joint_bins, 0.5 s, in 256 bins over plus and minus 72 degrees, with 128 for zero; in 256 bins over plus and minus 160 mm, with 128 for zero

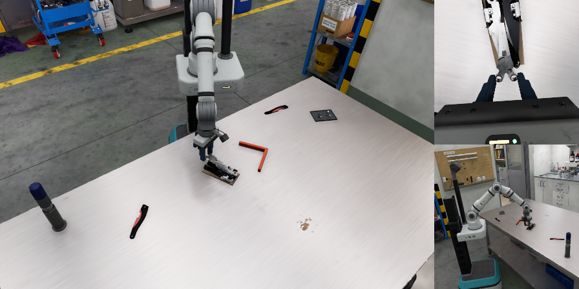R joints 5 43 93 0 43 -52, 643 -55 63, 0 -1 -100, 73 -68 1, 41. Torso joints 455. Base. Camera 1509 -167 979, -70 13 -70, 16 99 2

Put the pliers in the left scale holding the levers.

128 133 124 128 127 123 71 128 128 128 128
